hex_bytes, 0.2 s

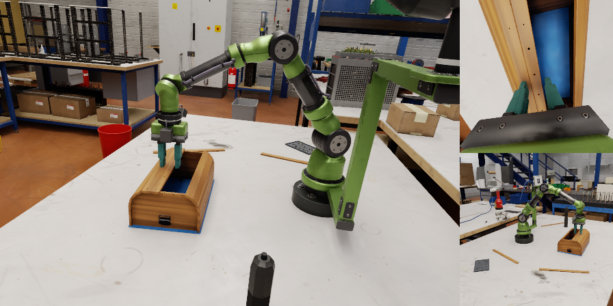R -152 369 818, 1 100 0, 100 -1 -7, 34. Camera 493, 2 37 93, 100 -7 0

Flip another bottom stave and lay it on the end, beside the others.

8008008008008008009F9
